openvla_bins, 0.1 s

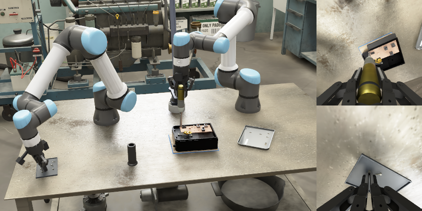R -523 281 1820, 17 82 55, -70 -29 65, 2. L 113 -63 1976, 2 90 43, 95 12 -30, 37. Camera 1045, -3 -90 -43

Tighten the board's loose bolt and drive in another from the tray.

128 128 128 128 128 128 0 129 127 128 128 128 128 82
